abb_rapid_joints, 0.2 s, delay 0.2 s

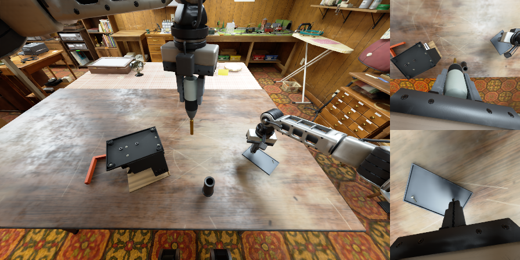R joints 55 43 -72 73 -111 76 -141, 497 -289 33, 0 1 -100, 17 98 1, 2. L joints 112 14 -92 87 -69 95 58, 424 10 374, 0 0 -100, -26 -97 0, 37. Torso joints 450. Base. Head 0 46. Camera 121 0 564, 70 0 -72, 0 -100 0
T_ROB_R: MoveAbsJ [55.4,42.7,-72.4,73.1,-111.5,76.3,-140.9], vmax, fine, tool0;
T_ROB_R: g_MoveTo 1.8;
T_ROB_L: MoveAbsJ [112.0,14.4,-92.0,86.8,-68.9,94.7,58.0], vmax, fine, tool0;
T_ROB_L: g_MoveTo 36.9;
Set_torso [449.5];
Set_base [0.0,0.0,0.0];
Set_head [0.0,45.9];

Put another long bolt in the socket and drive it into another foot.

T_ROB_R: MoveAbsJ [55.4,44.2,-64.0,75.2,-94.0,82.6,-130.7], vmax, fine, tool0;
T_ROB_R: g_MoveTo 0.4;
T_ROB_L: MoveAbsJ [112.0,14.3,-91.9,86.7,-68.9,94.8,58.0], vmax, fine, tool0;
T_ROB_L: g_MoveTo 26.9;
Set_base [-0.1,0.0,0.0];
